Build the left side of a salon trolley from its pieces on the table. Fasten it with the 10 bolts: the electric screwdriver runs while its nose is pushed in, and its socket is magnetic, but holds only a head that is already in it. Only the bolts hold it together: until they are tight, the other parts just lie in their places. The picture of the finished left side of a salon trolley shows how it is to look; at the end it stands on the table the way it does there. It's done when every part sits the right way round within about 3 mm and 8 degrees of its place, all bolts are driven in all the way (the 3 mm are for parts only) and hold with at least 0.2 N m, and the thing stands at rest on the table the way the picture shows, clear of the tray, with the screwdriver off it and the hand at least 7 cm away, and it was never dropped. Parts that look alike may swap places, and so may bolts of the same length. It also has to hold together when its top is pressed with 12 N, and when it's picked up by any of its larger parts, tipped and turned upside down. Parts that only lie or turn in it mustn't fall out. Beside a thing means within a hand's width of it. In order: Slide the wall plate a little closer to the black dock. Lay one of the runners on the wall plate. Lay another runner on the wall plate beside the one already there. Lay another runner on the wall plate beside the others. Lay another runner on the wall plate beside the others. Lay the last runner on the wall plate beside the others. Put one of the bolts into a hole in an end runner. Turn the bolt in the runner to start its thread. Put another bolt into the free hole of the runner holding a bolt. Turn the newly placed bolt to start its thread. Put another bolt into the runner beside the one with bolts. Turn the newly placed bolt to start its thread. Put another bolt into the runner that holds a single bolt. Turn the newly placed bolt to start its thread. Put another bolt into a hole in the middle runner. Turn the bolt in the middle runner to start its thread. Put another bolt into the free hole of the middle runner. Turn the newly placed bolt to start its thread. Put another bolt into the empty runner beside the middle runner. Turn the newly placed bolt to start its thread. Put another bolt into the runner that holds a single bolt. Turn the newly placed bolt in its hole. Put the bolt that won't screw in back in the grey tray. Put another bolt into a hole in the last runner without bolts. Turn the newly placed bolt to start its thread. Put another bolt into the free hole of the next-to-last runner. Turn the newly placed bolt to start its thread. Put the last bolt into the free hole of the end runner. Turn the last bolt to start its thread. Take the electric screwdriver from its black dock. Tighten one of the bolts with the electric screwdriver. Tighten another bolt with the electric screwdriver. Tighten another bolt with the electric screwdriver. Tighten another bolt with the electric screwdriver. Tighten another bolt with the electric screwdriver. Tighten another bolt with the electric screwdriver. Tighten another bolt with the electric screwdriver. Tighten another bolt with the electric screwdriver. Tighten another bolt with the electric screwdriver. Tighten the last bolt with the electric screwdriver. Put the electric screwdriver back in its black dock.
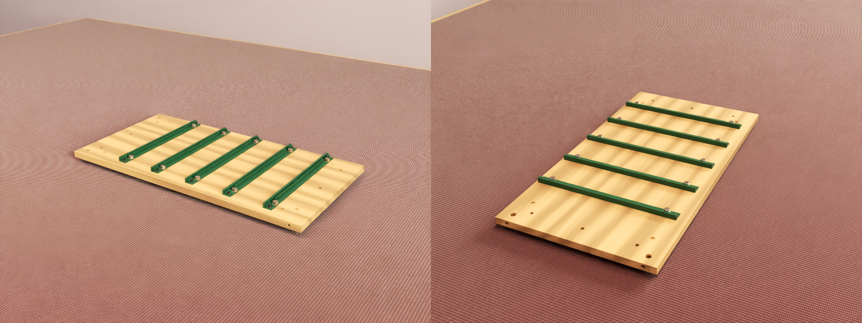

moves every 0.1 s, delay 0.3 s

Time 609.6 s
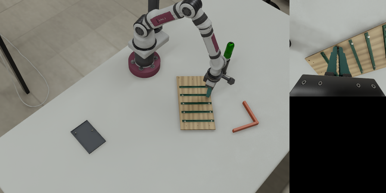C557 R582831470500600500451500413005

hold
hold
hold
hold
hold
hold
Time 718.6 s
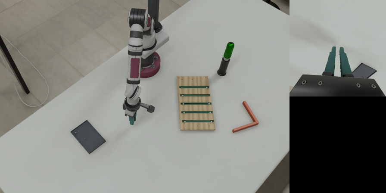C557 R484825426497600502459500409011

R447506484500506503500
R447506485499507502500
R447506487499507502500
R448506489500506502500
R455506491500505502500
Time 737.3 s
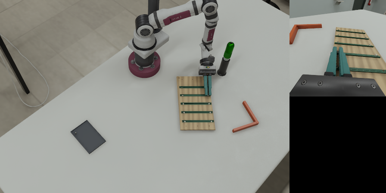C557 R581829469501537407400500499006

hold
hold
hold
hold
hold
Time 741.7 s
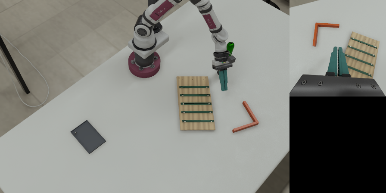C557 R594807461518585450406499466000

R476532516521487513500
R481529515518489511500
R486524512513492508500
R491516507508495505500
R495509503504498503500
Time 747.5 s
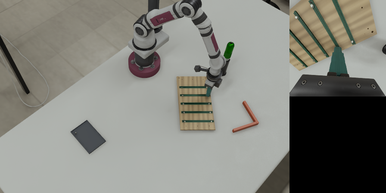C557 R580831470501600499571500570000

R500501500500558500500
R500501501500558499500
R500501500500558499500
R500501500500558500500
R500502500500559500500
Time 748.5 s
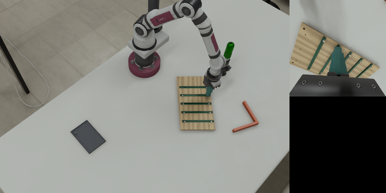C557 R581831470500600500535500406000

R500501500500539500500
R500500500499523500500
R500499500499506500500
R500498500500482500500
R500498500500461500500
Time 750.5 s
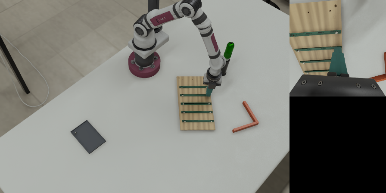C557 R581831471501600500595499469000

R500501500500559500500
R500501500500558500500
R500501500500558500500
R500501500500559500500
R500501500500556500500
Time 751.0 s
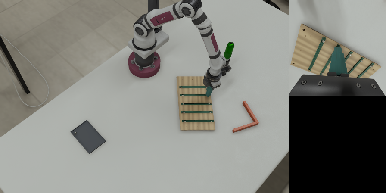C557 R581831470500600500523500403000

R500500500499537500500
R500498500499516500500
R498495501
R496493503
R494493503
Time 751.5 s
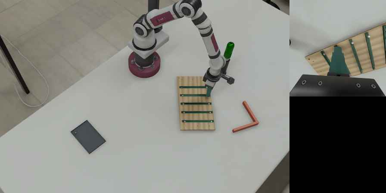C557 R581830470500600499450500413000

R494494503
R495497503
hold
hold
hold
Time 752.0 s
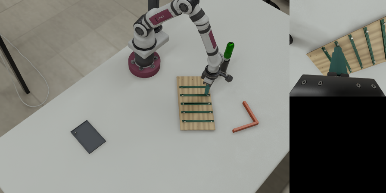C557 R579827471501600499450500414000

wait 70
R499500499
R496499498500499500500
R489499495500495500500
R479498491501492501500
R469498486501488501500
R460498482500485501500
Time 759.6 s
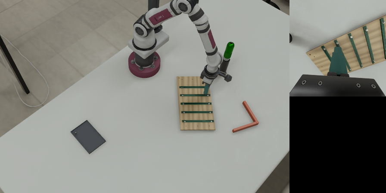C557 R576827471501600499452500412000

R454497481499482501500
R452496481500481501500
R451496481500481502500
R451497480499482502514
R451498480499482502510
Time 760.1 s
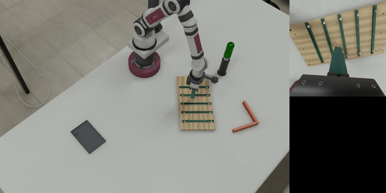C557 R556826462500600500478500402000

R451499480500481502500
R452499479500481502500
R452499477499481502500
R453500476499481503500
R453500475499481503500
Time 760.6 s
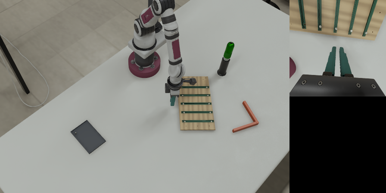C557 R531825452500600500511500401010

R453499475499481502500
R452499475499481502500
R452500475499481502500
R451500476499482503500
R452500477499482503500
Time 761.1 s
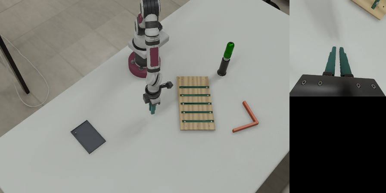C557 R506825440499600499544499410010

R451500478499481502500
R451501479498481502500
R450502481498481502500
R450503483499481502500
R450504484499481502500
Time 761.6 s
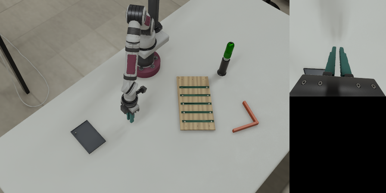C557 R481825429498600496571499430010

R449504486499481502500
R448505487499482502500
R447505488499482502500
R447505490499481502500
R447506491499481501500
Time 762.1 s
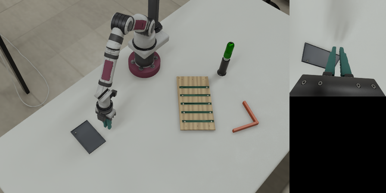C557 R458826422498600495589499455010

R449506493498482501500
R456505495498485501500
R465504497499488502500
R477503498499492502500
R488502499499496501500
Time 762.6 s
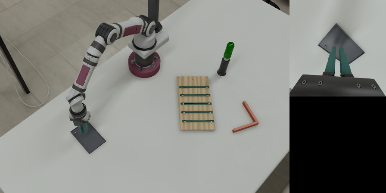C557 R429830418500600493599499488010

R495501499
hold
hold
hold
hold
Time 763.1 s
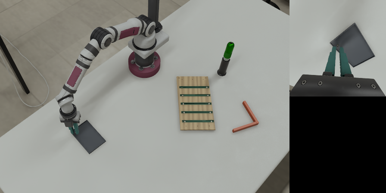C557 R422831417500600492600500496010

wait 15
R500502502502500500500
R500505508506502500500
R500508509507503500500
R500508505
R500506502
R501504500
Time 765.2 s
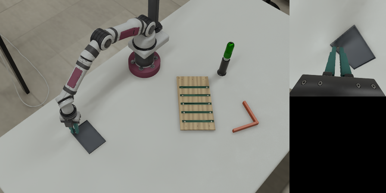C557 R422832419499600497600501494010

hold
R500501500
R500501500500500500497
hold
R500500500
hold
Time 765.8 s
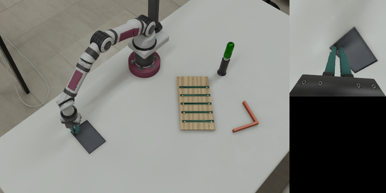C557 R422834420499600499600501493010

hold
R500500500500500500497
R500499500
R504498499
R507498498
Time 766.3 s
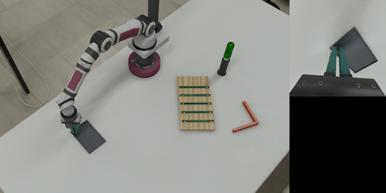C557 R423834420499600499600501493006

R506500499
R502501500500500500504
R500501500
hold
hold
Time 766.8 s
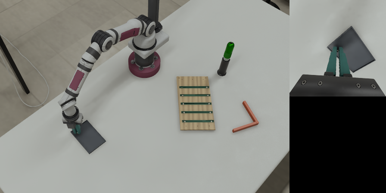C557 R425834420499600499600501493008

hold
R500498500
R500495500
R500495497499500500500
R499496494497500500500
R499496493495500500500
R499496494495500500500
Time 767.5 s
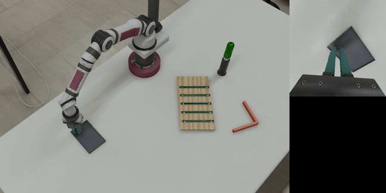C557 R425833419499600499600501493010

R500497496497500500500
hold
hold
hold
hold
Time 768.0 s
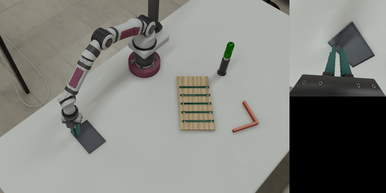C557 R424831417499600493600500493010

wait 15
R500502503
R501504507500499500500
R501505509
R501505509500499500500
R501505507
R500505503
R500505501
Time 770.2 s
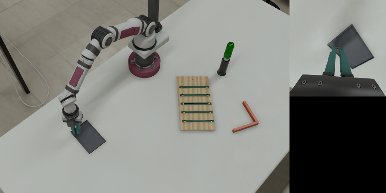C557 R425833419499600492600500494010

R500504500
R500503500
hold
R500500500500500500490
hold
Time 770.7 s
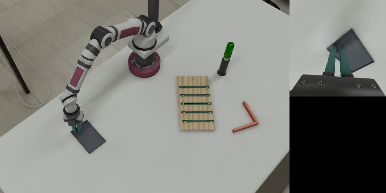C557 R425835421499600492600500494010

hold
hold
hold
hold
hold
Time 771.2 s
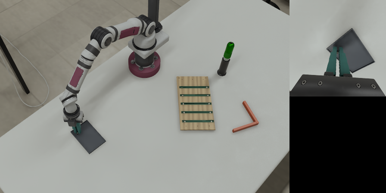C557 R425835421499600492600500494006

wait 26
R500498500
R501494500500499500500
R506486500502495500500
R514480500504491500500
R526479500507484500500
R537482501510477501500
R546489502512471502500
R551496504513468503500
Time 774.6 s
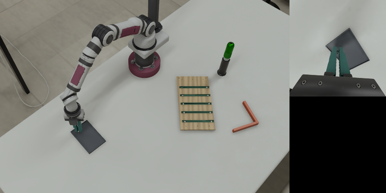C557 R429829420499600496600501504006

R553499506513466505500
R553500508512466506500
R552500510511466508500
R552501512510466509500
R552501514509466510500
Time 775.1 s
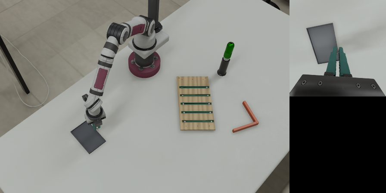C557 R453825422488598514583502556006

R552501517508466511500
R550500519506466512500
R549499521505466512500
R549500524503466512500
R548501525501467513500
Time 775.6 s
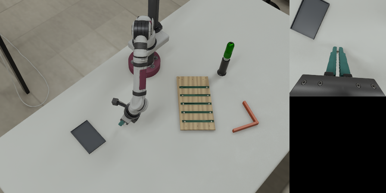C557 R480825428460591514535502594006

R547501527500467513500
R545501528498467512500
R543501530496466511500
R543502532495466511500
R541502534494467511500
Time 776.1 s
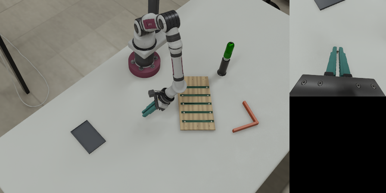C557 R505824441439577483475501597006

R540501535493467510500
R539501536491466509500
R538501537490466508500
R537501537489467506500
R535501536489468505500
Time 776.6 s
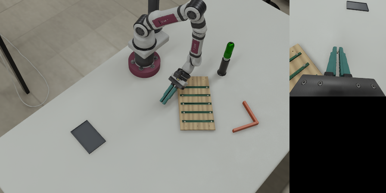C557 R527824458449560439423500564006

R531502532490471503500
R526503527492475502500
R519505519494483501500
R511506511496490500500
R505505505
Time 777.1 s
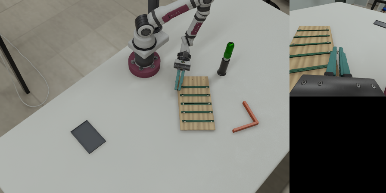C557 R545824476488540409401499513006

R502504502500498500500
hold
hold
hold
hold
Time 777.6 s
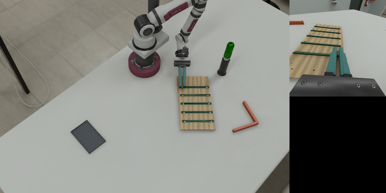C557 R550827480501536407400499499006

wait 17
R499501501
R499501502
R499502501
R500502500
hold
R500501500
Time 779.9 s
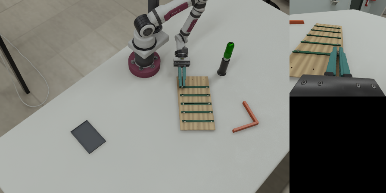C557 R549827481501536407400499499006

R500502500
hold
hold
hold
hold
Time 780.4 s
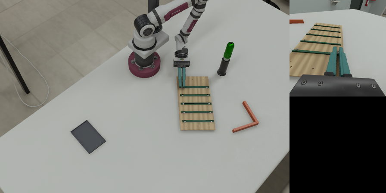C557 R549828481501536407400499499006

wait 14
R500501500
hold
R500502500
R500502500
R500502500
R500502500
hold
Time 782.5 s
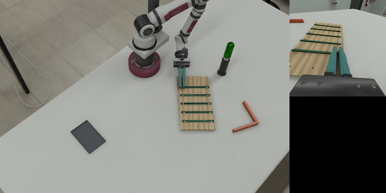C557 R549829481501536407400499499006

R501501500
R500501501
hold
R499501501501499500500
R499501500
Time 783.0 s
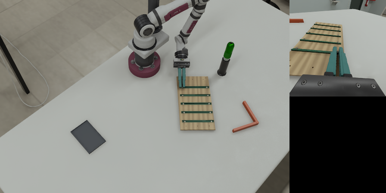C557 R549829481500535406400499499006

R500501499
hold
R501501500
R500501500
hold
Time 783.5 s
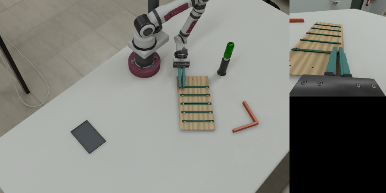C557 R549829481501536407400499498006

hold
hold
hold
hold
hold
hold
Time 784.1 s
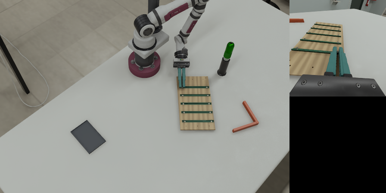C557 R549829481501536407400499498006

hold
hold
hold
hold
hold
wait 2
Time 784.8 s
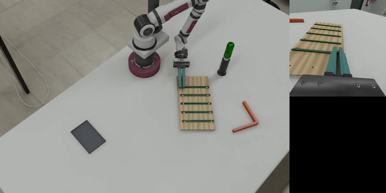C557 R549829481501536407400499498006

hold
hold
hold
hold
hold
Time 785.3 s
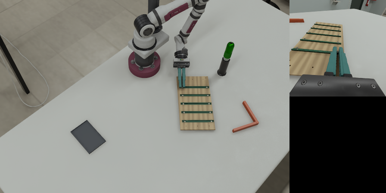C557 R549829481501536407400499498006

hold
hold
hold
hold
hold
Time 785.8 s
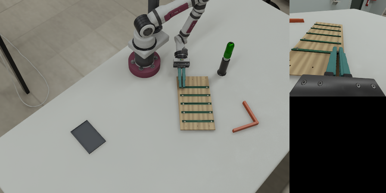C557 R549829481501536407400499498006

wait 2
R500501500500500500514
R500501500500500500507
hold
R500499500
R500497500
R500495500501501500500
R499492500502502500500
